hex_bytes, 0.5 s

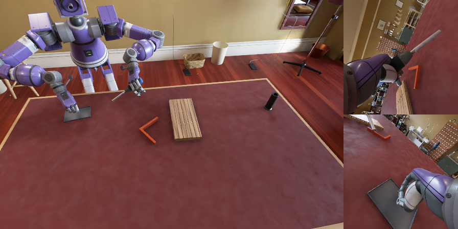R -550 756 724, 4 100 2, 62 -1 -79, 0, tips 18 41 105, 19 54 107, 7 45 62, -10 43 56. L -166 646 777, 49 81 -33, 13 31 94, 0, tips 19 -68 114, 22 -74 125, 5 -42 121, -13 -61 121. Base. Camera 789, 1 73 68, 100 -2 0

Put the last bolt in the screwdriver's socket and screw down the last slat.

BB5A6775A6D7BD09C4FFF800800800800800800800800800800800800800800800800800800FFF800800800800800800800800800800800800800800800
